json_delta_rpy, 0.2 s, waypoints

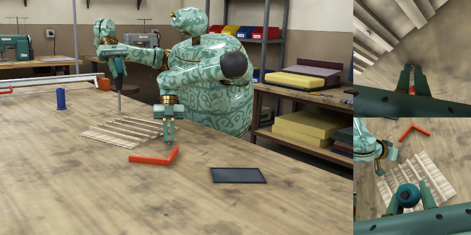R 568 27 226, 0 60 -80, 100 0 0, 30. L 493 252 17, 23 36 -91, -84 54 0, 11. Base. Camera 1205 1282 439, -57 -78 -26, -81 58 2

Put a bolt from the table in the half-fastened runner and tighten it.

{"right": {"position": {"x": -0.2, "y": -0.2, "z": 0.8}, "grip": 0.01}, "left": {"position": {"x": -0.6, "y": -0.2, "z": -3.7}, "rotation": {"roll": -0.1, "pitch": -0.1, "yaw": 0.0}}, "base": {"forward": 0.0, "left": -0.2, "turn_left": 0.0}}
